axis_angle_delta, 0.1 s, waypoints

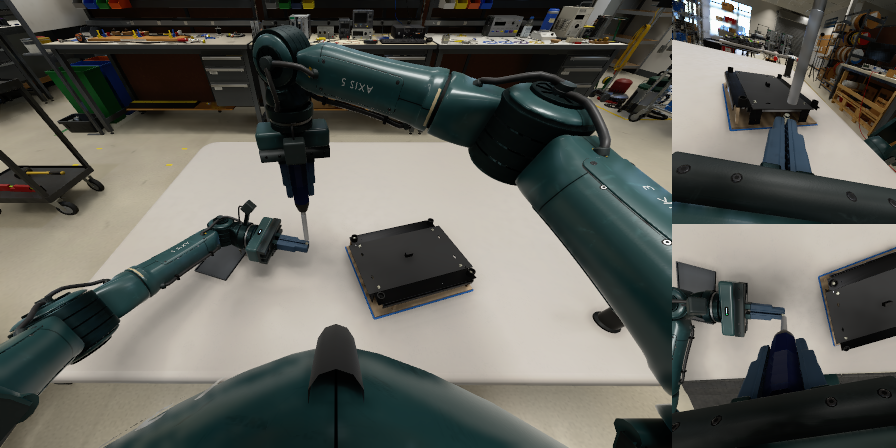R 479 68 1021, -1 0 -100, 17 -99 0, 29. L 481 79 848, -17 -98 -6, -99 17 1, 2. Base. Head 0 45. Camera 111 0 1295, 71 0 -71, 0 -100 0

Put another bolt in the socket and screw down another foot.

right position: 0.0 0.2 -0.2; rotation: -0.23 -0.97 -0.07 0.6; gripper: 0.0
left position: 0.0 0.0 0.1; rotation: 0.91 -0.17 0.38 0.2; gripper: 0.4
base: 0.0 -0.1 0.0
head: 0.1 0.0
